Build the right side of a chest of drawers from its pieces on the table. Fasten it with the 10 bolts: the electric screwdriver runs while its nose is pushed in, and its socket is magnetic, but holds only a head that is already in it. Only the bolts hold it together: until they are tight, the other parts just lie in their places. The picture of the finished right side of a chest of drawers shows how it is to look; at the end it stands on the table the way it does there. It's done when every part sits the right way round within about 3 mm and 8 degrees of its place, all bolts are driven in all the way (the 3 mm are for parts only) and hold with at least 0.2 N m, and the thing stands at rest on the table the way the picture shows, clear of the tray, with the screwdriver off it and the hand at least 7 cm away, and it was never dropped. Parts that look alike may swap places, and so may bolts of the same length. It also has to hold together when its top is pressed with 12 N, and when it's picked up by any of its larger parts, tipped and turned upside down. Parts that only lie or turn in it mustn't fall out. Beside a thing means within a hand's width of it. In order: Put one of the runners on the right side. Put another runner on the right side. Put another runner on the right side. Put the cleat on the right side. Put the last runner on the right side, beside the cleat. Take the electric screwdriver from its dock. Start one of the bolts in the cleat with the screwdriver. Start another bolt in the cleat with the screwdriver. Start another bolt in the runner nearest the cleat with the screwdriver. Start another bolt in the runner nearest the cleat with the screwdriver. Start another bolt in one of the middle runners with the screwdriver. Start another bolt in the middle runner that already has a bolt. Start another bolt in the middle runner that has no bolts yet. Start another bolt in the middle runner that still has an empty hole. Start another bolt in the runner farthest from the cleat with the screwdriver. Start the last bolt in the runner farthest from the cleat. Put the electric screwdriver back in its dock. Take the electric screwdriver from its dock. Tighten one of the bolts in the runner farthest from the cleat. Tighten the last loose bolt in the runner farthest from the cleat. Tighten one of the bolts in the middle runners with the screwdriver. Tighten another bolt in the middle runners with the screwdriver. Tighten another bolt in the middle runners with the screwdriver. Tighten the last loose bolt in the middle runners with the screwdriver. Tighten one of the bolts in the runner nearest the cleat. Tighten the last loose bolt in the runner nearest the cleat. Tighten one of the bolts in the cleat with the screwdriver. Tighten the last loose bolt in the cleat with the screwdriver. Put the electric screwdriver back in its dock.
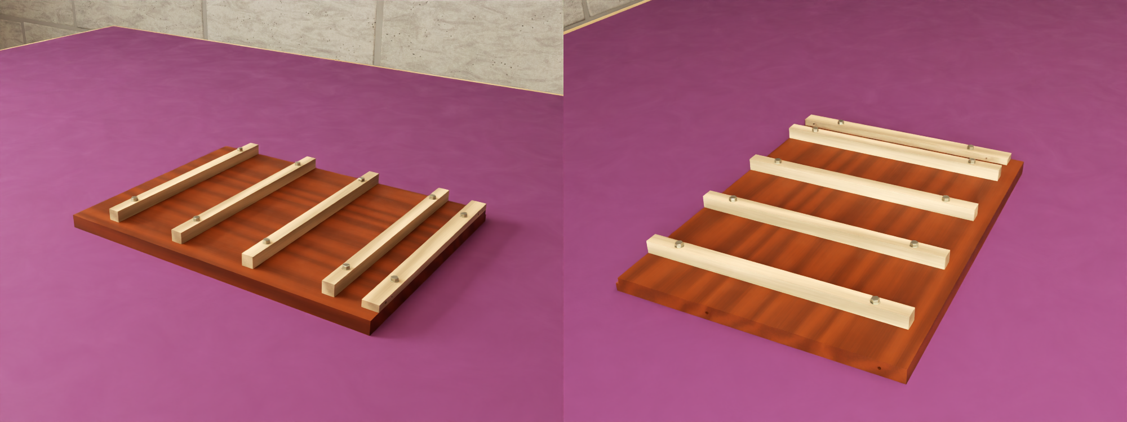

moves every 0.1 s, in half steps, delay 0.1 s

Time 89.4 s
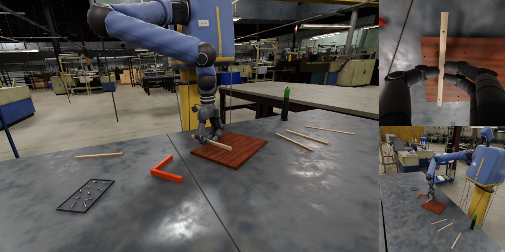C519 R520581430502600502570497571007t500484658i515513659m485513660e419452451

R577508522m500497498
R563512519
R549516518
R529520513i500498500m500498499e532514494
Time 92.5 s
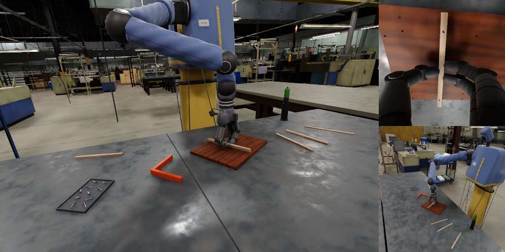C519 R537587435502600502568498574007t500483658i515513659m485513659e439459446

R499506497497500509500
R500506500
hold
hold
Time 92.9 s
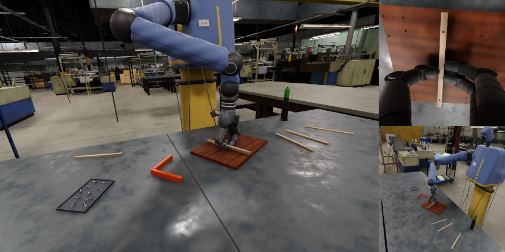C519 R537589434496600500568502574007t500483658i515513659m485513659e442460445

hold
hold
hold
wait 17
R499498502498500499500
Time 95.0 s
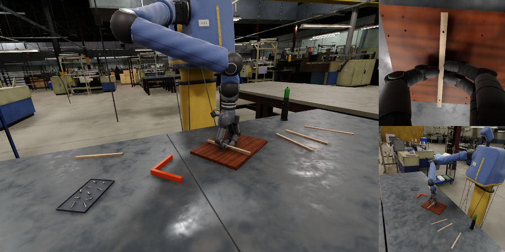C519 R537589434496600500568503574007t500483658i515513659m485513659e442460445

R500500500
R499502502497500497500
R501502503497500497500
R501502503
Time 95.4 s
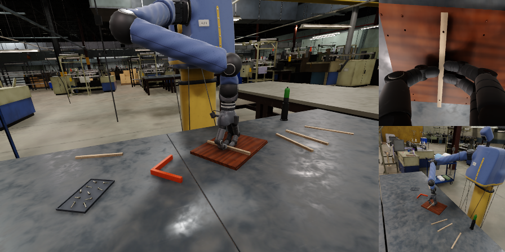C519 R537590434498600498568503574007t500483658i515513659m485513659e441460446

R502502501498500499500
hold
hold
hold
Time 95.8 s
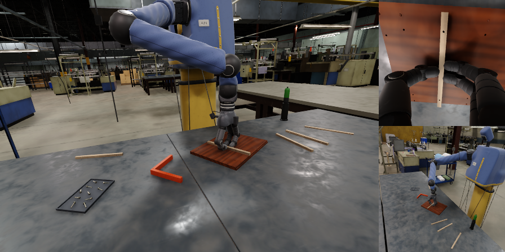C519 R537590434498600497568503574007t500483658i515513659m485513659e440461446

hold
hold
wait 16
R501500503i500499500m500499500
Rt500501500
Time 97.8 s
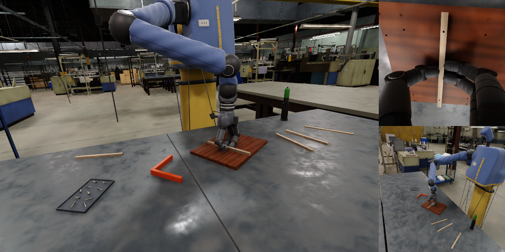C519 R537590434498600497568503574007t500483658i515513659m485513659e440461446

Rt500499500i500501500m500501500
Rt500498500i500502500m500502500
Rt500496500i500504500m500504500
hold
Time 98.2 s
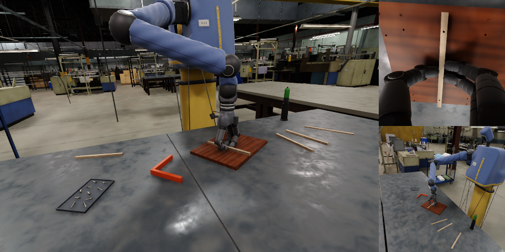C519 R537591434498600497568503574010t500482658i515514659m485514659e440461446

R501498503
Ri500503501m500503501
hold
R501496503
R501494503i500502501
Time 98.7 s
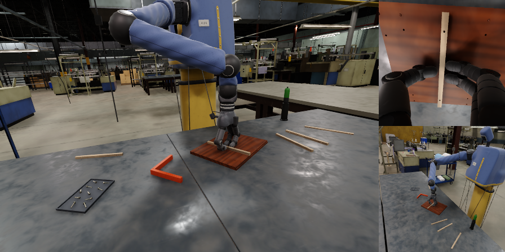C519 R537591433498600498568503574015t500479658i515517659m485517659e440461446

R501492503
R501492503i500501500
hold
hold
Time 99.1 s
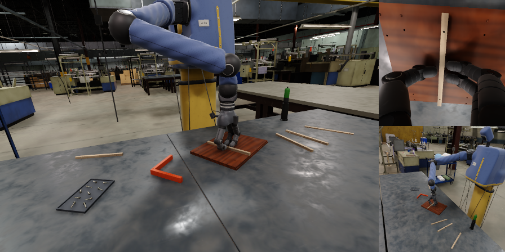C519 R537590434498600497568503574017t500479658i515519660m485518660e440460446

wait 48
R501494503
R502488501
R502478501t500497500i500504500m500504500
R501468503
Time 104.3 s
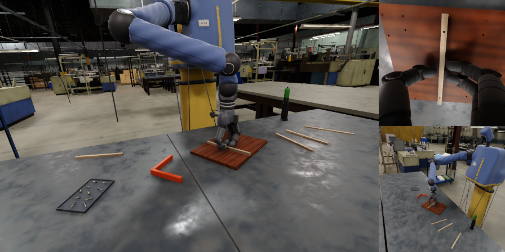C519 R537588433498600497568503574017t500479658i515519660m485518660e440460446

R507460505
R526448505500502500500
R548440509500506500500e543454475
R574444512500512500500e571446468
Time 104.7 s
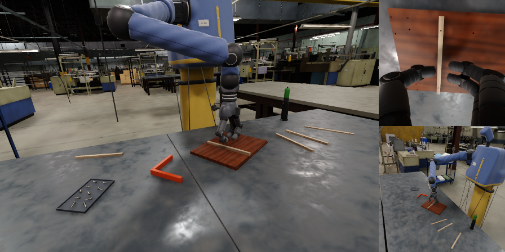C519 R542578434499600497569503572024t500476658i515523660m485522660e443454443

R595452515502516501500e595446466
R606466519502520501500e606462472
R606476517502524501500
R603486520503524499500e605484487
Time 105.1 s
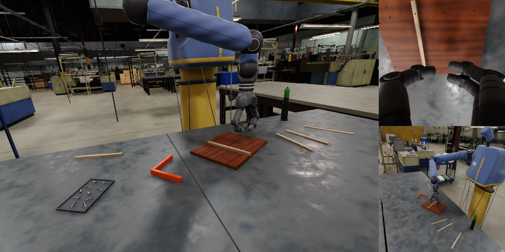C519 R560571437498600498577503564024t500476658i515523660m485522660e458446438

R603492520501524498500e606478489
R604496518499522497500
R603500520501522498500
R602502518501524498500e594520511
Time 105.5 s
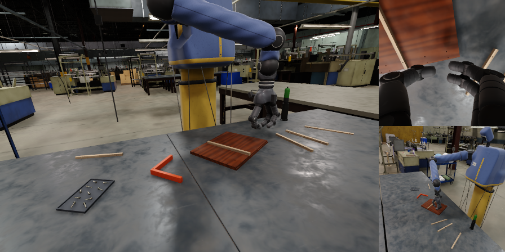C519 R584570441499600499588501548024t500476658i515523660m485522660e485445437

R606508519500524500500
R605516521500522500500
R601526522501520498500
R588532517499516497500
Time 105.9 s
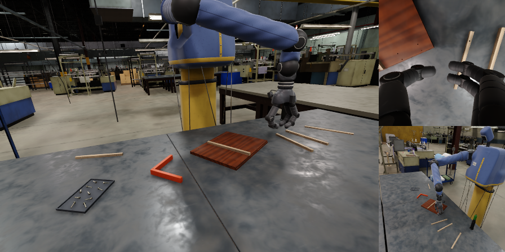C519 R603573444499600501594501534024t500476658i515523660m485522660e501448440

R571538511498512499500
R552544508
R533550508e541530521
R518546504499500497500
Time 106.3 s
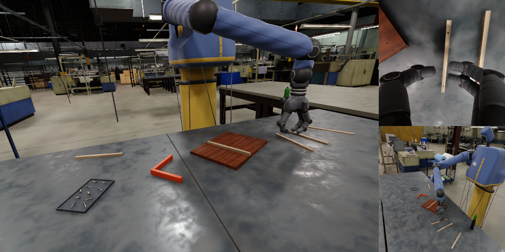C519 R616582446498600501596501527024t500476658i515523660m485522660e516456445

R508536501
R503526503
R501514503
R501504503
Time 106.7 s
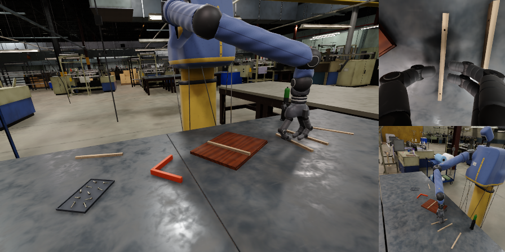C519 R618590446499600501596500527024t500476658i515523660m485522660e519461448

hold
hold
hold
hold
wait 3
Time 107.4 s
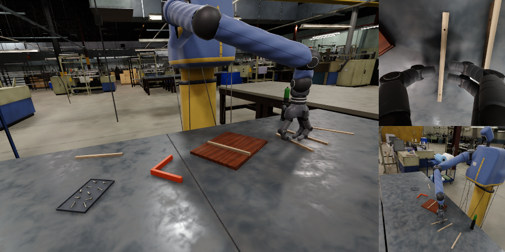C519 R618590446500600500596500527024t500476658i515523660m485522660e519461448

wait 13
R501500503
R503502503
R503504503
R501504503
R499506502
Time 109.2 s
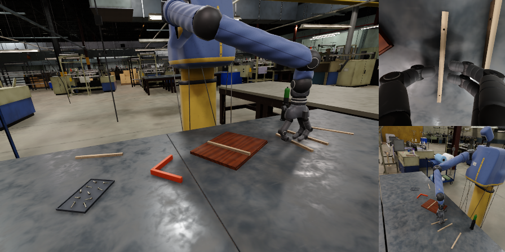C519 R618591446500600501596500527024t500476658i515523660m485522660e520461448

R499506502
R501506503
R501504503
R501502503
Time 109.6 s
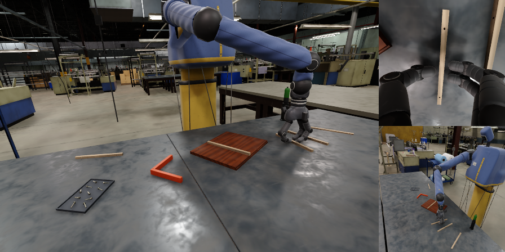C519 R618593446500600501596500527024t500476658i515523660m485522660e520462449

R501502503
hold
R501500503
R501500503
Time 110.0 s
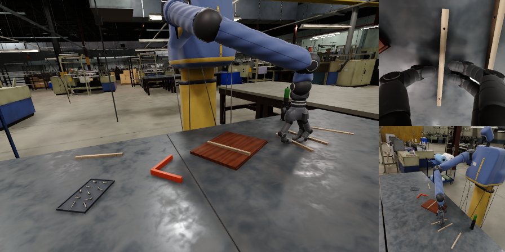C519 R619594446500600501596500527024t500476658i515523660m485522660e520463449

R501502503
hold
R501498503
Rm500501501
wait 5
R499502502
R501506503t500505500i500496500m500496500
hold
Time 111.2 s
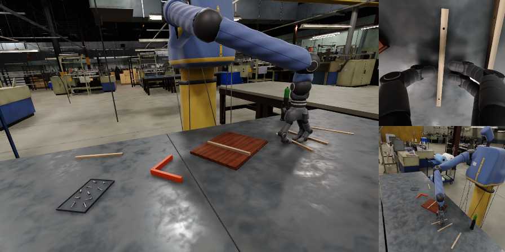C519 R619594446500600500596500527024t500476658i515523660m485522660e520463449

Ri500496501m500496501
Rt500503501i500496501m500496501
Ri500496501m500496501
Rt500503501i500495501m500496501
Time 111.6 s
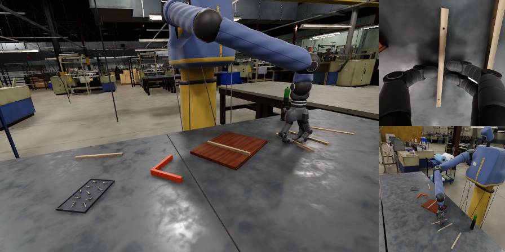C519 R619594447500600500596500527015t500481658i515519660m485518660e521463449

Rt500503500i500496500m500496500
Rt500499500i500499500m500499500
Rt500505497i500496498m500496498
Rt500510494i500492496m500492496
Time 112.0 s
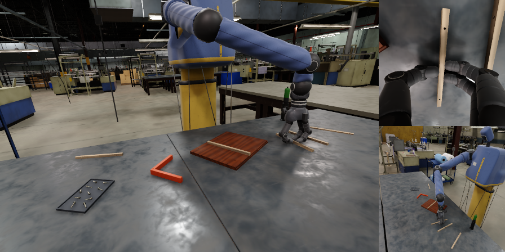C519 R619594447500600500596500527009t500483658i515515660m485515660e521463449

R497504501t500511494i500491496m500491496
Rt500510495
Rt500509496
Rt500508497i500493498m500493498
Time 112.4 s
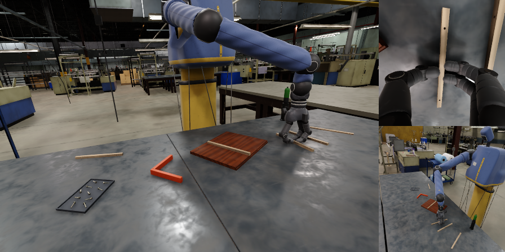C519 R619594446500600501596500527006t500485657i515513658m485513658e520463449

Rt500507497m500494498
Rt500506497i500494498
Rt500505497i500495498m500495498
Rt500505498m500495499
hold
Rt500504498i500496499m500496499
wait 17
Rt500503499i500497499m500497499
hold
R497500501t500502500i500498500m500498500
R497498501
R497496501t500502499
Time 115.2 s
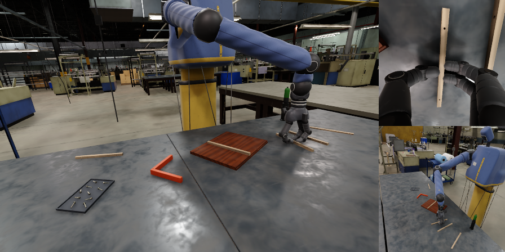C519 R619594446500600500596500527007t500484658i515514660m485513659e520463449

R499488504m500498499
R499478504t500502499i500498499
R489462502
R474452501500498500500
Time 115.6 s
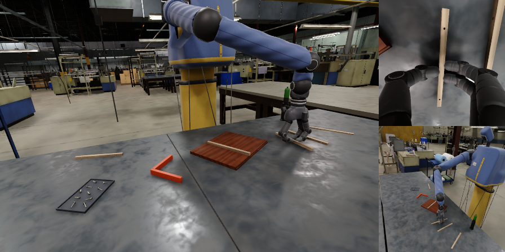C519 R618591446500600500596500527008t500484658i515514660m485514660e518461448

R447450500500490500500
R425458502502482501500
R408470503502478501500e417470472
R401478503502474501500
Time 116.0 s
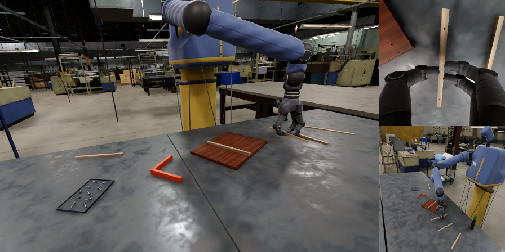C519 R608583446500600500594500534008t500484658i515514660m485513660e508456443

R403484503502472501500
R401490503502472501500
R401492503502472501500e409478488
R402492501502472501500
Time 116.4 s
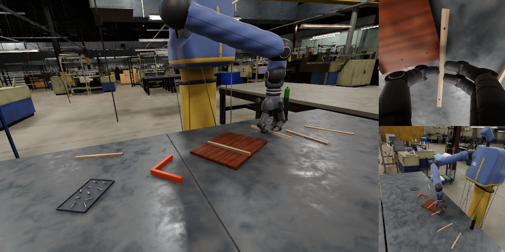C519 R588579447500600500586499551008t500484658i515514660m485513660e488451439

R406494502503472499500
R405502504503474499500
R412508502502478501500
R423512502500482500500m500499500e432492505
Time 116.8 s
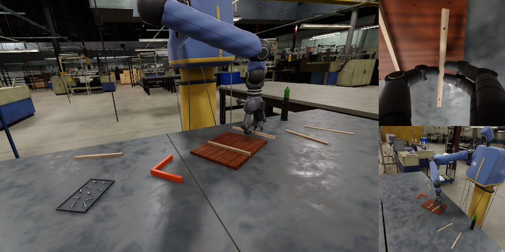C519 R565579447501600502573498569008t500484658i515514660m485513660e465447438

R435516504500488500500
R447518504500494500500
R467524503t500503499i500497499m500497499
R482526502
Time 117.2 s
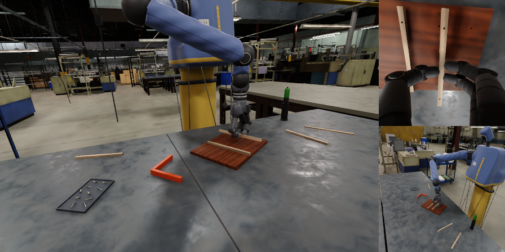C519 R552583447501600502567498574008t500484658i515514660m485514660e455447439

R495522502
R499514502i500498499
R501506503
hold
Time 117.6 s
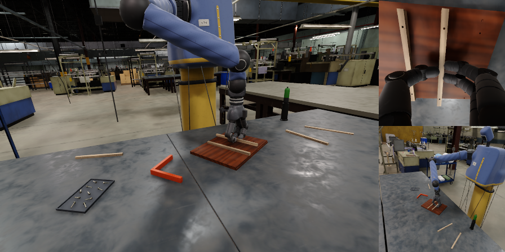C519 R550588447501600502567498574007t500484659i515513660m485513660e455450440

hold
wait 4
Rt500503498
hold
hold
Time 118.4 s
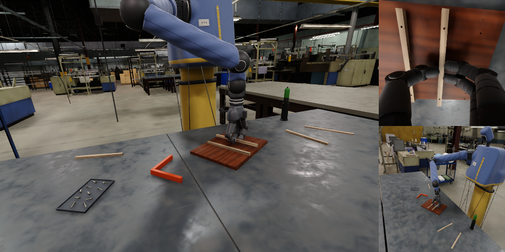C519 R550588447501600502567498574007t500484659i515513660m485513660e455450440

hold
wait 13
R502500501
R502504501
R503508503
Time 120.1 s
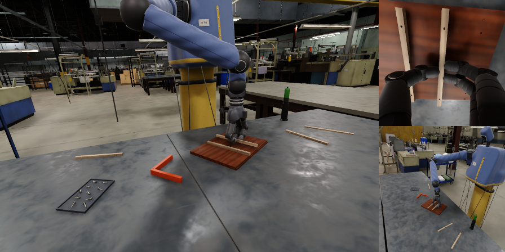C519 R551588447501600502567498574007t500484658i515513660m485513660e455450440

R503508503
R503506503
R501504503
R501502503
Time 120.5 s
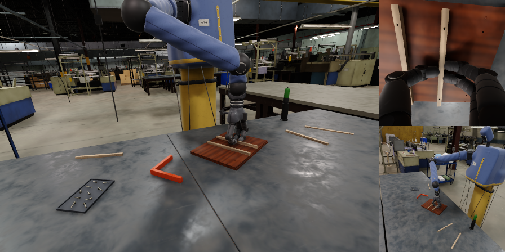C519 R551590447501600502567498574007t500484658i515513660m485513660e456451440

R501502503
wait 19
Rt500502500
Rt500501500i500499500m500499500
Rt500499500i500501500m500501500
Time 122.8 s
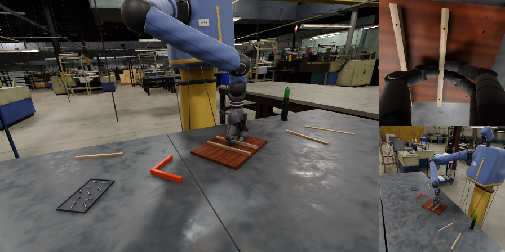C519 R551591447501600502567498574007t500484658i515513660m485513660e456452440

Rt500498500i500502500m500502500
Rt500497500i500503500m500503500
R499500502t500496500i500504500m500504500
hold
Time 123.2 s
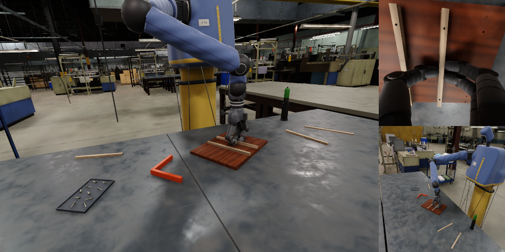C519 R551591447501600502567498574011t500482657i515515660m485515660e456452440

Ri500504500m500504500
hold
R501498503t500499501m500503501
R501496503i500502501
Rt500499501
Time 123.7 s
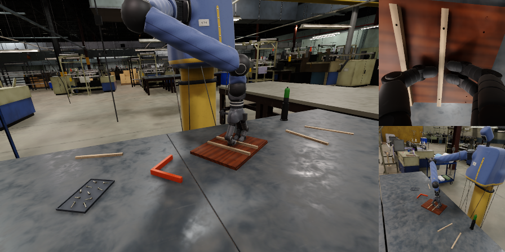C519 R551591447501600502567498574017t500479657i515519659m485519659e456452440

R501494503i500500501
Ri500499500m500499500
hold
Rt500501500
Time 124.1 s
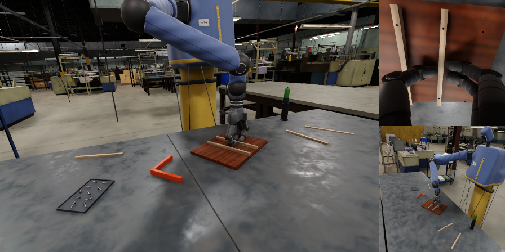C519 R551590447501600502567498574018t500479658i515519660m485519660e455451440

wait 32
R501492503
R500486500
R502476501t500496500i500503500m500503500e498482495
R504466501
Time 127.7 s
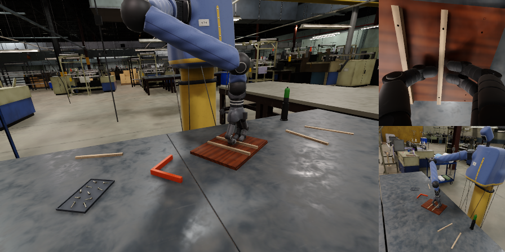C519 R551589447501600502567498574017t500480658i515519660m485519660e455450440

R514456503500496500500t500497500m500503500
R528446504500488500500
R550444508500474500500
R571450511497454501500
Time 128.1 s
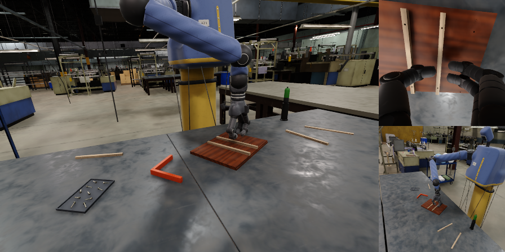C519 R554581447502600502565498576024t500476658i515522660m485522660e456445438

R582460515497436501500e586464486
R582470515497426501500
R578478513498422499500
R576486515498422499500e582476496
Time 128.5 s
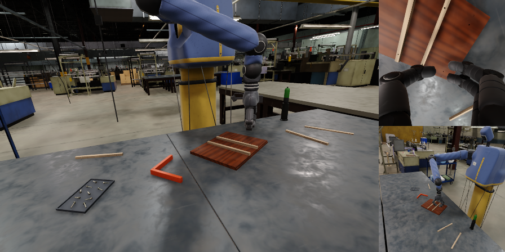C519 R571572450501600501521499598024t500476658i515522660m485522660e477437436

R576490515498422499500
R578494513498422499500
R581494512498422499500e589476507
R580496514498422499500
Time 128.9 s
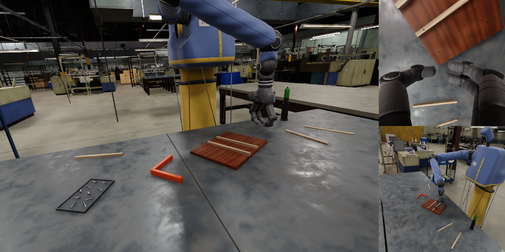C519 R587571452501600501465500594024t500476658i515522660m485522660e495432436

R582494515498422499500
R578496513498422499500
R580496514498422499500
R580498514498422499500e593476525
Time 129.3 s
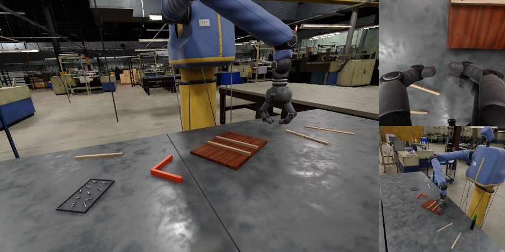C519 R603571455501600501419500559024t500476658i515522660m485522660e515427440

R580502514498422499500
R579508512498422499500
R579516512498422499500
R579518512498424499500
